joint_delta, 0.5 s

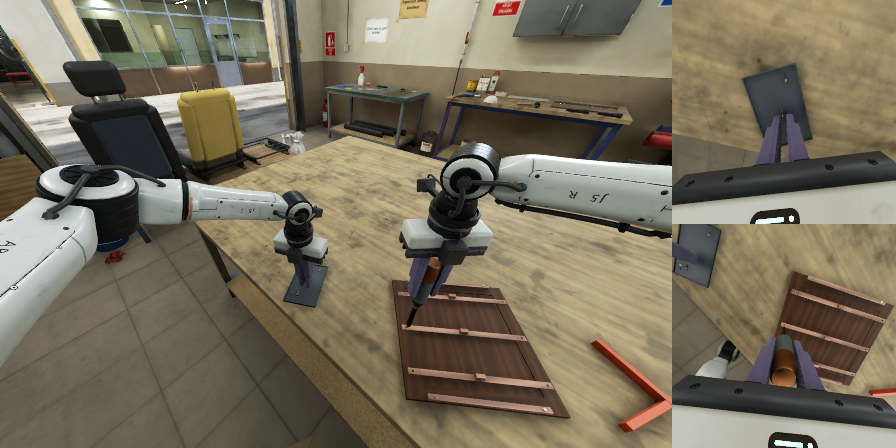R joints 101 28 -100 97 -81 84 53, 460 -103 940, 0 0 -100, 25 -97 0, 30. L joints 91 28 -115 77 -83 66 39, 536 183 793, 0 0 -100, -13 -99 0, 10. Torso joints 349. Base. Camera 154 17 1330, 77 15 -62, 20 -98 0

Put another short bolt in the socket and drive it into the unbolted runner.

R501500501501500501500470 L494503521493493518159500 B500500500
